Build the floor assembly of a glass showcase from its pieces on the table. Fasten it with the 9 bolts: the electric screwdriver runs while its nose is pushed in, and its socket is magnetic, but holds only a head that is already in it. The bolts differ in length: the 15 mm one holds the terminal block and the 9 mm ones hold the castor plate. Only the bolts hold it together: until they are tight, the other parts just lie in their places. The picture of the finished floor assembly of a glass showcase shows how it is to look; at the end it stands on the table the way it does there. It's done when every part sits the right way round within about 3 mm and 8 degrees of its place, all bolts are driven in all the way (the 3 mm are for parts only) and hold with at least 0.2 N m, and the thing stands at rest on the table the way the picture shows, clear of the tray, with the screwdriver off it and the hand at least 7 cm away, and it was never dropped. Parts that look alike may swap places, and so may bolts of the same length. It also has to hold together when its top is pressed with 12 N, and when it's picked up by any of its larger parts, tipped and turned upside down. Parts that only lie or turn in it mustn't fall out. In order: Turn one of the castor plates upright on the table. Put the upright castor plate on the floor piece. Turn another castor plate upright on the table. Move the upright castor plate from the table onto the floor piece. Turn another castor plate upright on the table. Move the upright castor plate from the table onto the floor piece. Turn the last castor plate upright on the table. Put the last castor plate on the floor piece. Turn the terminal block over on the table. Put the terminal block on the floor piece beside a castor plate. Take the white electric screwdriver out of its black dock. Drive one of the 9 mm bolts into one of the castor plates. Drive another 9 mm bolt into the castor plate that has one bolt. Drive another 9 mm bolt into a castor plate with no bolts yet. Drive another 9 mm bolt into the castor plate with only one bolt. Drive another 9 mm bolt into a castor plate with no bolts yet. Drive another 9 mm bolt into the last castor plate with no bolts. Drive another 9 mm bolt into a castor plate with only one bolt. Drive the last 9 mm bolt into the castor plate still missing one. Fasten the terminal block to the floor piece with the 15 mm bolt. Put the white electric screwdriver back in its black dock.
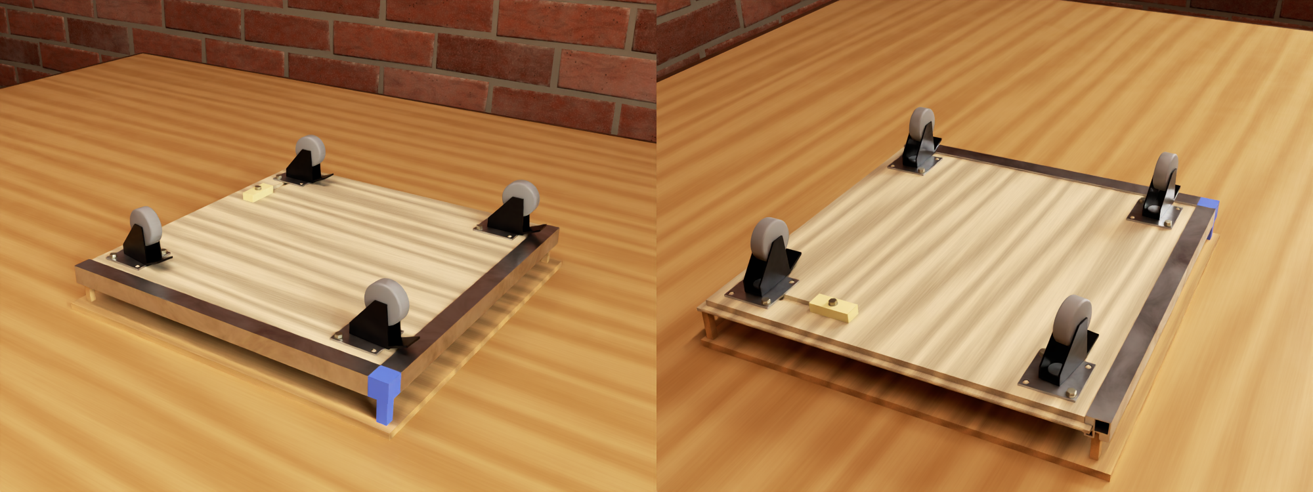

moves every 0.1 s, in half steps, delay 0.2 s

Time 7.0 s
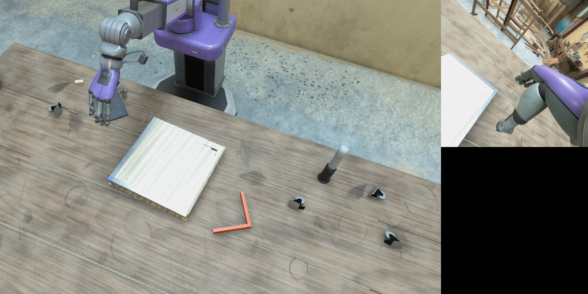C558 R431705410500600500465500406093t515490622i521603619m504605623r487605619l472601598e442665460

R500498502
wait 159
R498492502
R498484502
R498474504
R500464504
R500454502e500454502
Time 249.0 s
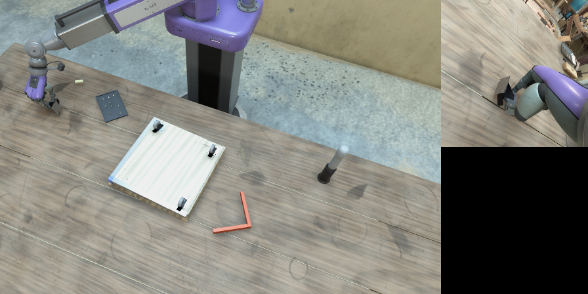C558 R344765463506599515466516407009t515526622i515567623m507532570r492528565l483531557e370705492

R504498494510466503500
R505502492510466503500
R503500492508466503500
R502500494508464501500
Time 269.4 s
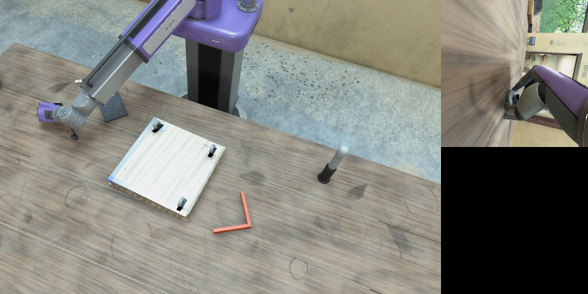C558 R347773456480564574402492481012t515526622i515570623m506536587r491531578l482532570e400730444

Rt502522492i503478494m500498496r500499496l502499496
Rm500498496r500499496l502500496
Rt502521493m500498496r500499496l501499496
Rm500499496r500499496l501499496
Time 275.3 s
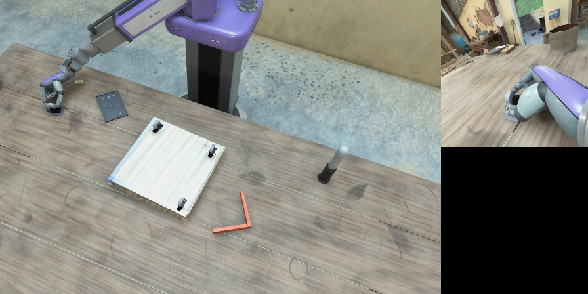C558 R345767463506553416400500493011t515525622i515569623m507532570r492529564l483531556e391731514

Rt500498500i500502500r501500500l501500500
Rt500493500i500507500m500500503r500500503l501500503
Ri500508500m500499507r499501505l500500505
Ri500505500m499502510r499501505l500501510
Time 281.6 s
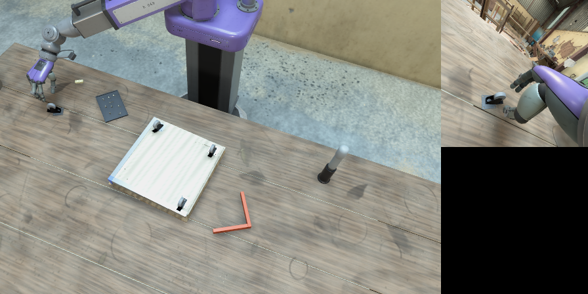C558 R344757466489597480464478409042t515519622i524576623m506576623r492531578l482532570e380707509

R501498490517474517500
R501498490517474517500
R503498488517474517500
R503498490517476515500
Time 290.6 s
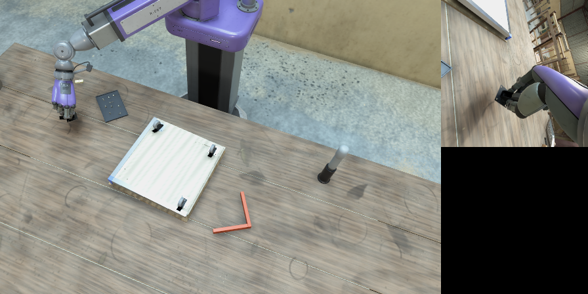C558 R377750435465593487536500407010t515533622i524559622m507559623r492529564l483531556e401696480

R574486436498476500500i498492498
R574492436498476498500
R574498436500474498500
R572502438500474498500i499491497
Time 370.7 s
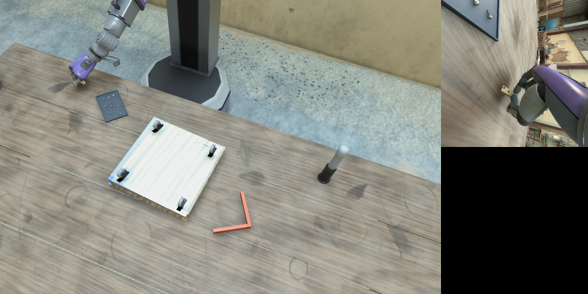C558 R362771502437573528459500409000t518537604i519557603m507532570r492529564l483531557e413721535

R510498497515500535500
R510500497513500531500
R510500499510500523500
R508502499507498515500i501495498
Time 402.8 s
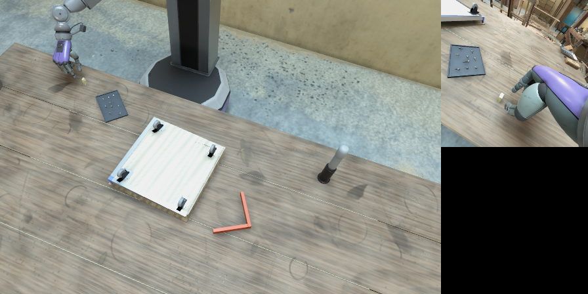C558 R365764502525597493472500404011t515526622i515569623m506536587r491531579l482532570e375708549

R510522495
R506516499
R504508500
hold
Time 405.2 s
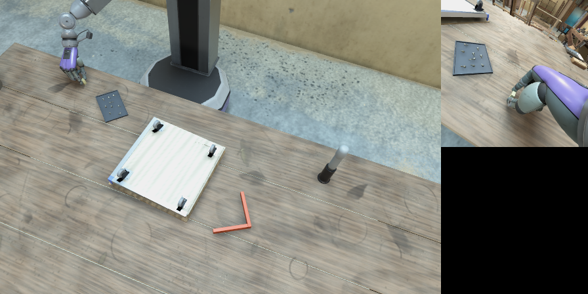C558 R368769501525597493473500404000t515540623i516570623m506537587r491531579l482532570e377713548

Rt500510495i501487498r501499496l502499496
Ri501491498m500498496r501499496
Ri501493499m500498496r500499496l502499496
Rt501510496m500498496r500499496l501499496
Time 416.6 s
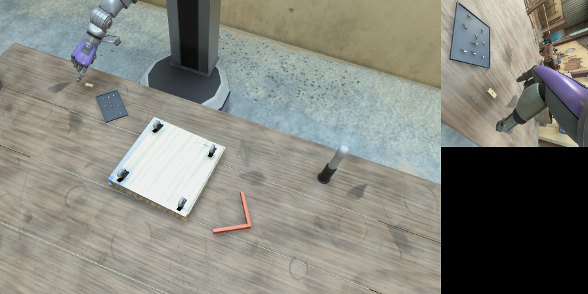C558 R373757500461592512473501404062t515492622i516602619m506536586r491532578l482533570e409701543

R476520504497502470500t499510496i499490497
R472522504493498467500t500511489i500490491
R472524504489498469500t501510487i501490486
R474522504486498471500t501510489i501490487
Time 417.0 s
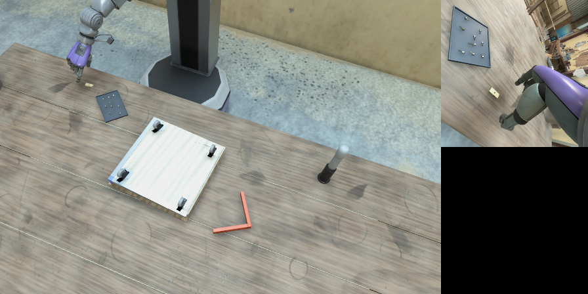C558 R370761501479597510473504404042t515506620i515589620m506536586r491532578l482533570e397703543

R480518504488498477500t501509492i501490492
R486510503491498485500t501509495i501490497
R492506501495498492500t501510497
Rt501505499i501495500
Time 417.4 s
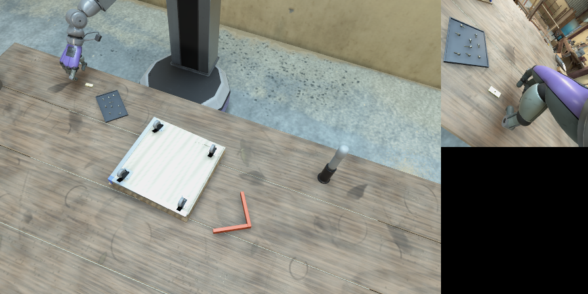C558 R366766501498600501475501403022t516519606i516576606m506536586r491532578l482533570e386707546

Rt501504499i501495499
hold
Ri500497500
R500498502t500502500
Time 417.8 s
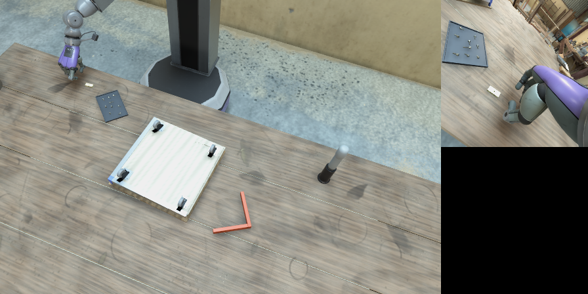C558 R365766501500600500476500403011t518526604i518568605m506536586r491532578l482533570e384708546

Rt499499500i500499500
Rt500503499i501495498m500499498r500499498l501499499
Rt501508497i502491495m500498496r500499496l501499496
Rt501509497i502491496m500498496r500499496l502499496
Rt500499501i499505502m500501502r500500501l500501502
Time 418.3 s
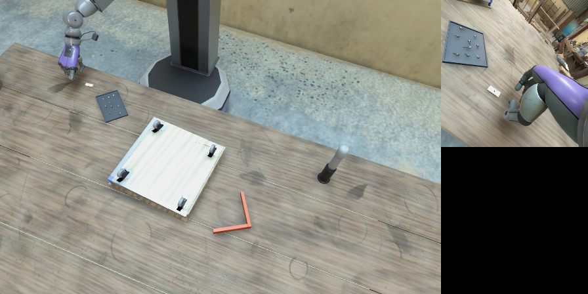C558 R365766501500600500476500403006t517529603i518564604m506536585r491531578l482532569e384708546

Ri498508504l500501502
Rl500501502
R502500500l500500502
R510506497
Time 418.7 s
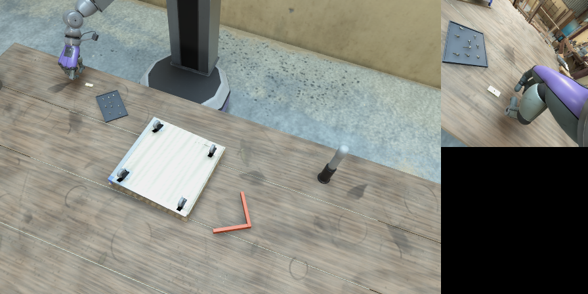C558 R365766501500600500476500403005t518531603i518565605m507536586r491531578l482532569e384708546

R521514494
R529522490500502498500
R533528487
R527530488
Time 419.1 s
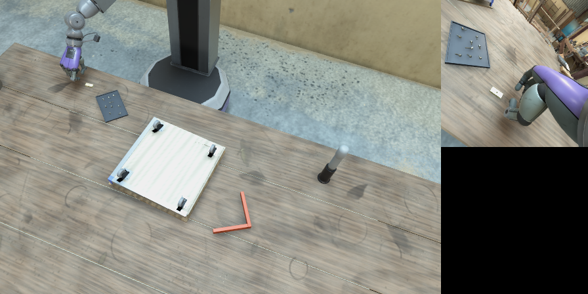C558 R368768500500600500475500403007t518530604i518566605m507536586r491531578l482532570e388710545

R516530495
R508526501
R502518500
R500512500
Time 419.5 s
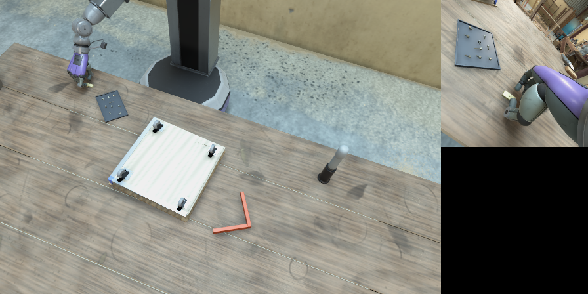C558 R373775498501600500475500403007t518530604i518566605m507536586r491531578l482532570e391715543

R500506502
hold
hold
hold
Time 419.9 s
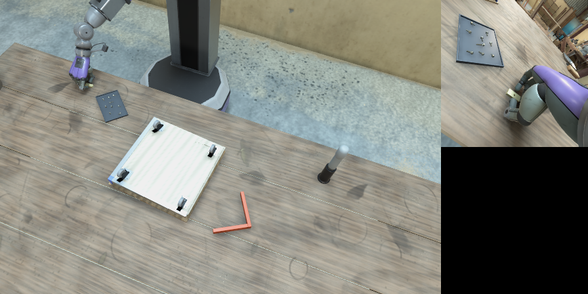C558 R373778498501600500475500403007t518530604i518566605m507536586r491531578l482532570e391717543

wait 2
Rt500503500i501497499
Rt500505500i501495499
hold
Ri501495499
Ri501495499
Rt499501500
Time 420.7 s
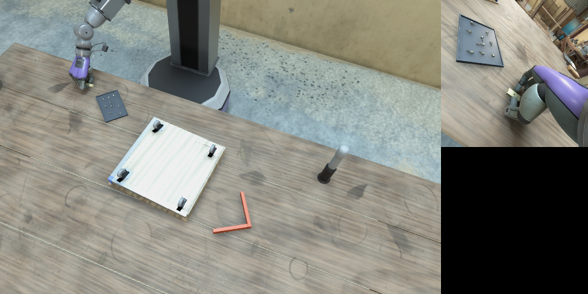C558 R373777498501600500475500403000t518534604i519562604m507536586r491531578l482532570e391717543

Rt500502500i500496499
Rt500499500i500499500
R500500500t501502499i500498499m500499498r500500497l501500498
Rt500503498i500498499m500498496r500499496l502499496
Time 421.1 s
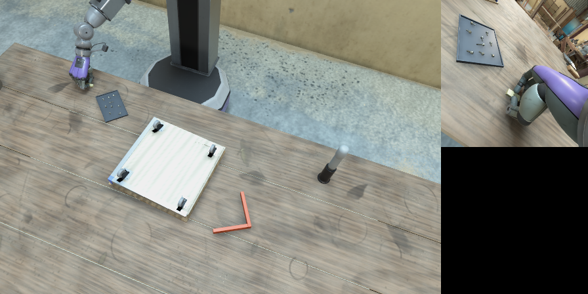C558 R373777498501600500475500403000t517535604i519557603m507536586r491531578l482532570e391717543

Rt500504498i500496498m500498496r500499496
Rm500498496r500499496l501499496
Rm500498496r500499496l501499496
Rm500499496r500499496l501499496
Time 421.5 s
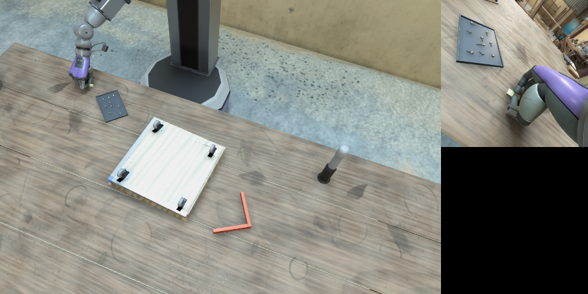C558 R373777498501600500475500403000t518536604i519557603m507534582r491530575l483531566e391717543

Rm500499496r500499496l501500497
Rm500499496r500499496
R500496500m500499496r500499496l500501498
R500490500m500500497r500500496
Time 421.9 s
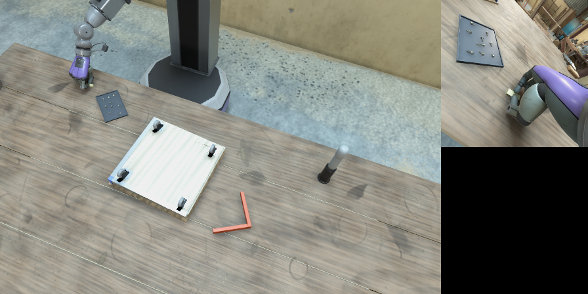C558 R373777498501600500475500403000t518536604i519558604m507533577r492529570l484530561e391717543

R500486502m500500497
R500486502r500500497
R500490500r500500497
hold
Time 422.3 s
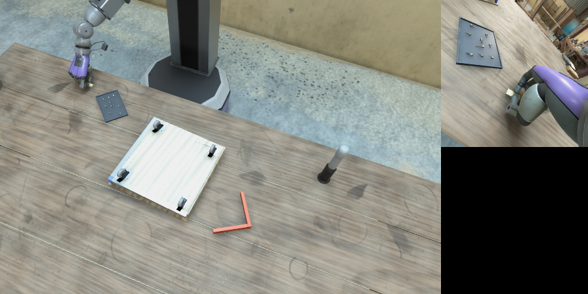C558 R373775498501600500475500403000t518536604i519558604m507532574r492529567l483531559e391715543

Rl501500500
Rr500501498
hold
hold
R500498502i501495497
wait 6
Rt499502498
hold
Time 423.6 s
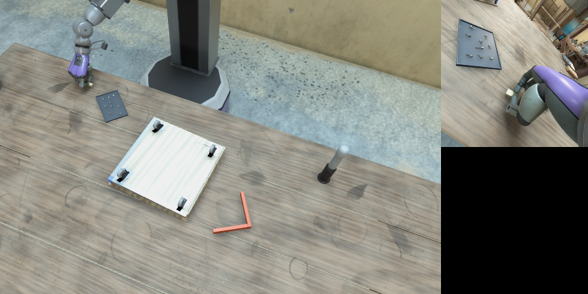C558 R373774498501600500475500403000t518536604i519558604m507532573r492529566l483531558e391715543

hold
hold
hold
hold
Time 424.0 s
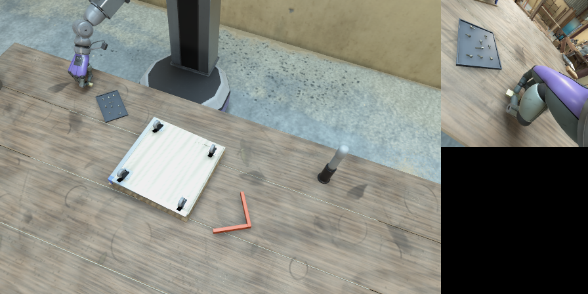C558 R373774498501600500475500403000t518537604i519558604m507532573r492529566l483531558e391715543

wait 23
R500494500
R500486500
R508470497
R521454488498500500500
R540444475
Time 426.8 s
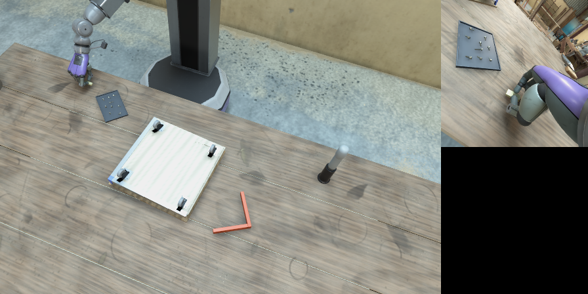C558 R373771497501600500475500403000t517537604i519558604m507532573r492529566l483531558e391712543

R560442461498500500500
R570444452496498500500
R574450450496498498500
R576458452
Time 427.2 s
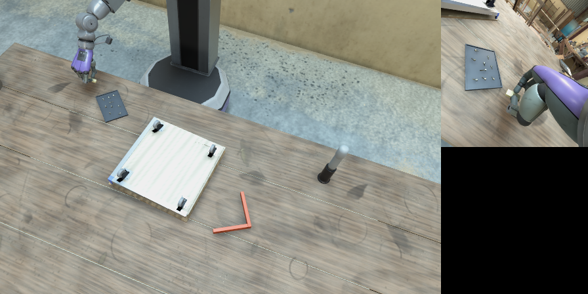C558 R385760489501600498475498403000t517537604i519558604m507532573r492529566l483531558e401702538

R576464452498500496500
R578466452
R580468453496500496500
R582472453
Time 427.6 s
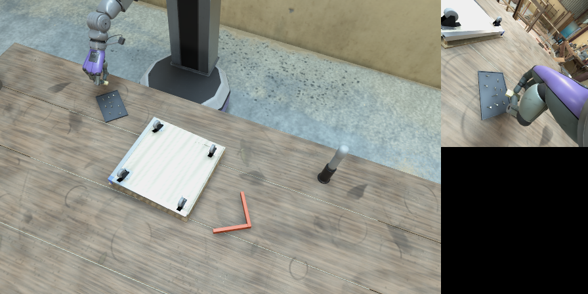C558 R402751479502600498475498403000t517537604i519558604m507532573r492529566l483531558e414696530

R584474453498502496500
R586478451498502496500
R586480451498502496500
R589484449499502494500
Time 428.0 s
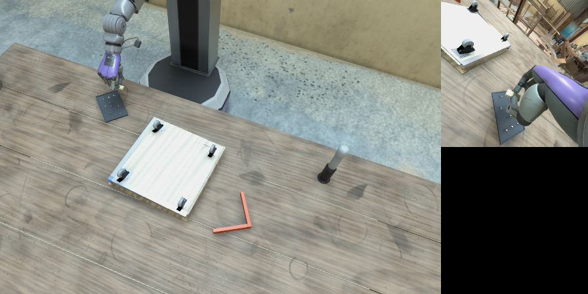C558 R420746468505600496474498403000t517537604i519558604m507532573r492529566l483531558e428692521

R589490447499502494500
R589498443499504494500
R589504443496504496500
R587508445496504496500
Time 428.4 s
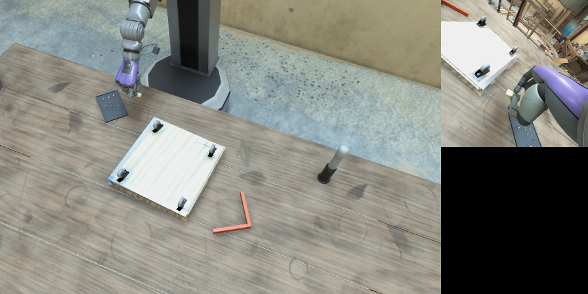C558 R439744456508600496472498404000t517537604i519558604m507532573r492529566l483531558e443691510

R585508449498504496500
R585510449498506496500t499502498
R586514451498506496500
R586520453499506494500
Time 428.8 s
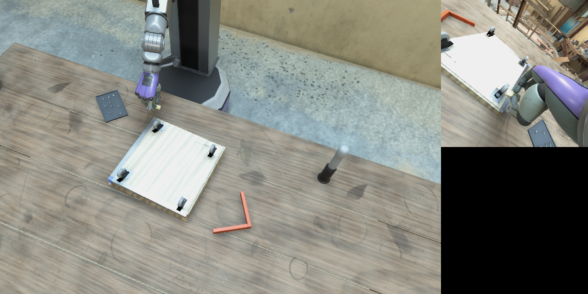C558 R458747444510599495468498405000t517537604i519558604m507532573r492529566l483531558e459693499

R584522453498508496500
R580524453498508496500
R578528452498508496500
R574534454498508496500
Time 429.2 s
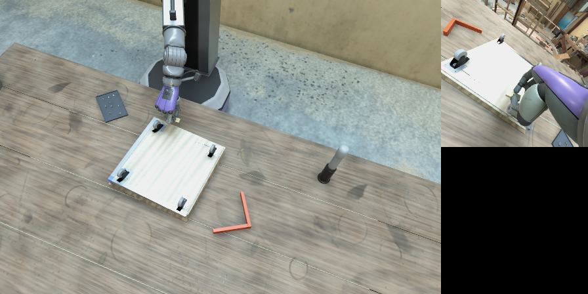C558 R477752433512599494463499407000t517537604i519558604m507532573r492529566l483531558e475698488

R570538458500508498500
R559538465500506498500
R544532474500504498500
R523518486
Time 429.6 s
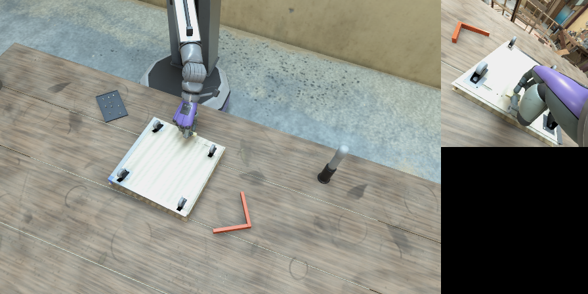C558 R492760423513599493457500410000t517537604i519558604m507532573r492529566l483531558e489705478

hold
hold
hold
hold
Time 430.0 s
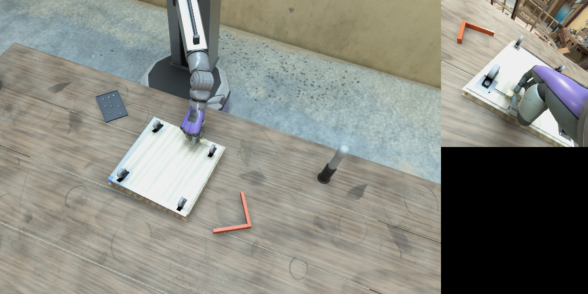C558 R495763421514599493457500410000t517537604i519558604m507532573r492529566l483531558e492708476

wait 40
Rt500502498
hold
hold
Ri501496498
hold
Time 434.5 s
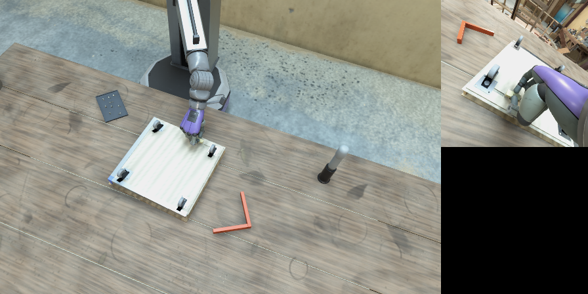C558 R495763421514599493457500410000t517537604i519558604m507532573r492529566l483531558e491708476

Ri501495498
hold
hold
hold
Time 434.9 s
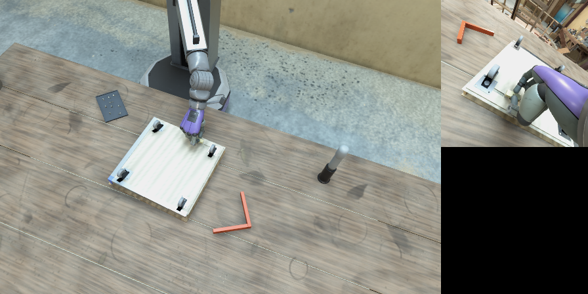C558 R495763421514599493457500410000t517537604i519557604m507532573r492529566l483531558e491708476

hold
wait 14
R500500502500502498500
R500508500501506492500
R500514500503510486500
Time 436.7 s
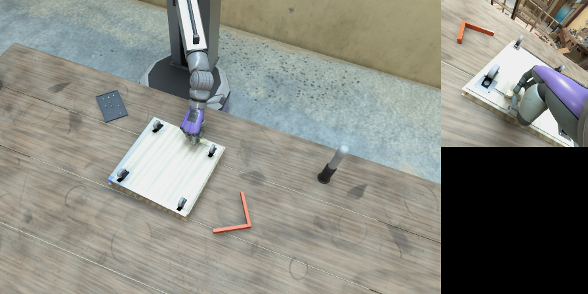C558 R495763421514599493456500410000t517537604i519557604m507532573r492529566l483531558e491708476

R498514502503508490500
R498508502
R498504502500500498500
R496500502
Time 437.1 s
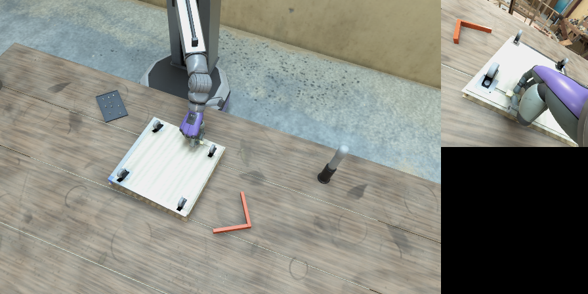C558 R495766421520598494452505413000t517537604i519557604m507532573r492529566l483531558e490710475

R496500502500498500500t500502498
R496502502
hold
R498502502500502500500
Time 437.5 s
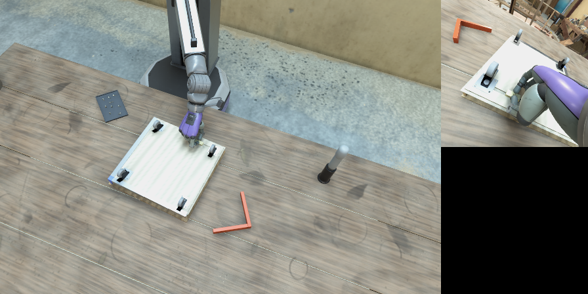C558 R495767421521598494453505412000t518537604i519557604m507532573r492529566l483531558e489710474

R500502502500504500500
R500502504500504500500
R498502504500500500500i501495497
hold
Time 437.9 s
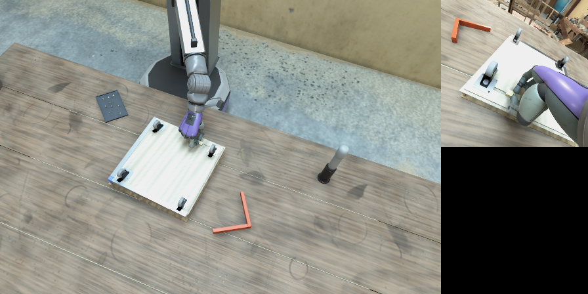C558 R495767421521598494451505413000t518537604i519557604m507532573r492529566l483531558e490711475

R498502502500498500500
hold
hold
hold
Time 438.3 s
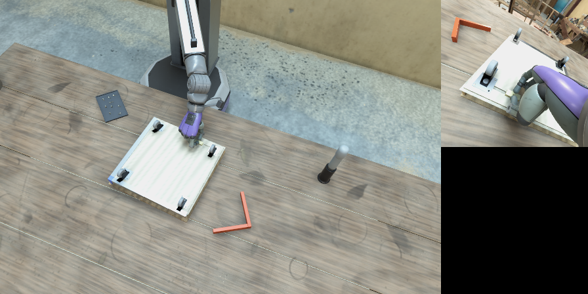C558 R495767422521598494452505412000t518536604i519557604m507532573r492529566l483531558e489711475

Ri500496498
hold
hold
hold
hold
hold
hold
hold
hold
hold
hold
hold
Rt500503497
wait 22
Rt500502498i500498499r500500499
Rt501500500i500499500r500500501
Rt500499500i500501500r499500500
Rr500500499
Rt500498500i500502500r500500499
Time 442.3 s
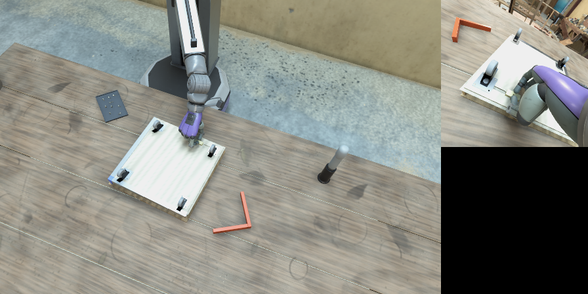C558 R494767422521598494452505412000t518536604i519557603m507532573r492529567l483531559e489711475

Ri500502501
Rt499494501i499506502m500500501r499500500l500500501
Rt500493501i499508502m500501503r500500503l499501504
Rt500495501i499506501m500502509r499501505l499500505
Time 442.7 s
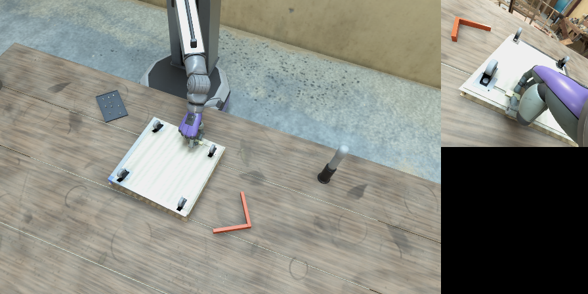C558 R494768422521598494452505413000t518533605i519560604m507532573r492529567l483531559e489711475

Rt500499499m500503509r500501506l500499507
Rm499503508r499502505l500501507
R500498502m500501503r500501503l500501506
Rm500501503r500501503l500502504
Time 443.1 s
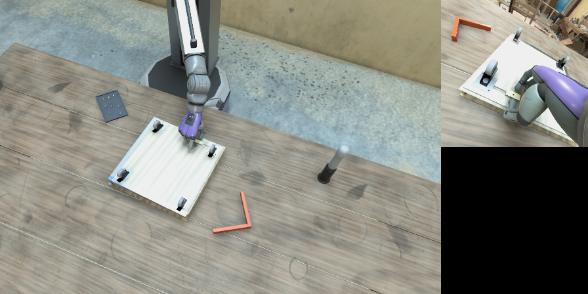C558 R494768422521598494452505413007t518529604i518566605m507535583r492530574l482531566e489711475

Rr500500502
Rm500501503r500500502l500501502
hold
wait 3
R498494502
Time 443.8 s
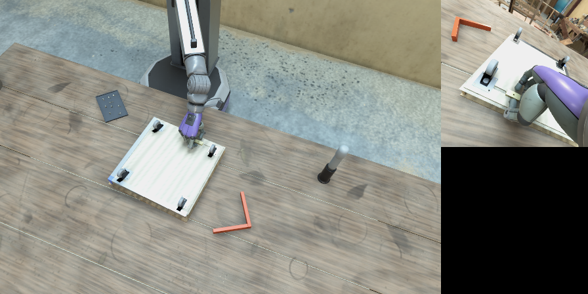C558 R495768422521598494452505413007t517529604i518566605m507536587r492531578l482532570e489711475

R498490502
R498484502
R496476502
R494464503
R489454507
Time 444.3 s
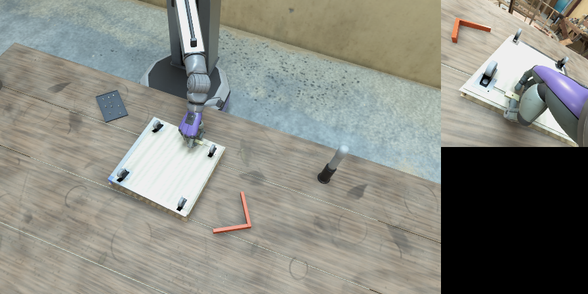C558 R494765422521598494452505413007t517529604i518566605m507536587r492531578l482532570e489709475

R479456512
R466464521
R464476523
R470484522
